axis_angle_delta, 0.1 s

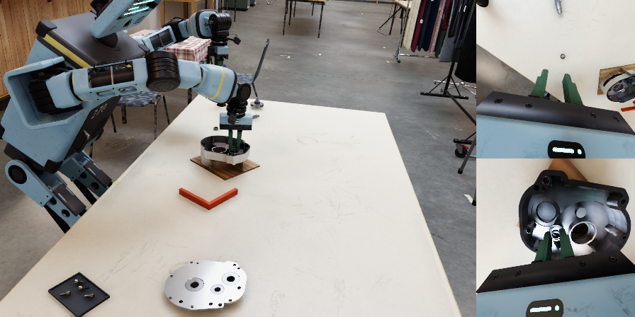R 574 42 828, 0 -2 -100, -97 -26 1, 16. L 429 381 997, 0 0 -100, 50 -86 0, 30. Base. Camera 817 -1297 1446, -15 89 -44, 98 19 5

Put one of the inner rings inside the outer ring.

right position: 0.0 0.0 -0.4; gripper: 0.0
left position: 0.0 0.0 0.0
base: 0.0 0.0 0.0
